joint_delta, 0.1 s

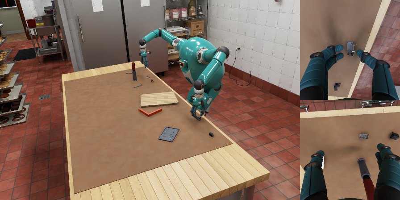R joints 88 108 -64 119 103 -80 -56, 408 -400 892, 0 0 -100, 0 100 0, 126, tips 0 -75 146, 12 74 147, -12 74 147. L joints 42 116 -56 87 -59 56 172, 359 636 797, 0 0 -100, -99 -13 0, 32, tips 0 25 146, 12 -24 147, -12 -24 147. Torso joints 389. Base. Camera 1119 1900 1669, -27 -85 -45, -94 34 -7

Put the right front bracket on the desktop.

R499498499500499501500500i500500500m500500500 L303503666489532474509501t500501500i500500500m500500500 T501
